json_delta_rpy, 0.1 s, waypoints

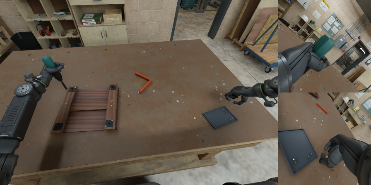R 459 -531 69, 0 0 -100, 77 64 0, 5, tips 15 27 91, 15 52 92, 5 37 63, -8 33 55, -18 33 50. L 698 305 210, 50 -87 1, -86 -50 -9, 0, tips 12 -37 97, 18 -23 94, 6 -33 65, -8 -32 64, -19 -31 62. Base. Camera 132 -10 592, 65 -8 -76, -12 -99 0

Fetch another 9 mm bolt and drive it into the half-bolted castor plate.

{"right": {"position": {"x": -0.6, "y": 0.4, "z": 0.5}, "grip": 0.05, "thumb": {"thumb_x": -0.2, "thumb_y": 0.0, "thumb_z": 0.3}, "index": {"index_x": 0.2, "index_y": -0.2, "index_z": 0.0}, "middle": {"middle_x": 0.1, "middle_y": -0.1, "middle_z": 0.3}, "ring": {"ring_x": 0.0, "ring_y": 0.0, "ring_z": 0.1}, "little": {"little_x": 0.1, "little_y": -0.2, "little_z": -0.5}}, "left": {"position": {"x": 2.6, "y": -5.2, "z": -5.9}, "rotation": {"roll": 0.9, "pitch": 0.1, "yaw": -0.4}, "thumb": {"thumb_x": 10.9, "thumb_y": -19.6, "thumb_z": -8.7}, "index": {"index_x": 3.7, "index_y": 17.9, "index_z": -16.7}, "middle": {"middle_x": 0.3, "middle_y": -0.9, "middle_z": -5.6}, "ring": {"ring_x": -0.4, "ring_y": -1.9, "ring_z": -8.6}, "little": {"little_x": 1.2, "little_y": -2.1, "little_z": -12.2}}, "base": {"forward": 0.0, "left": 0.8, "turn_left": 0.0}}
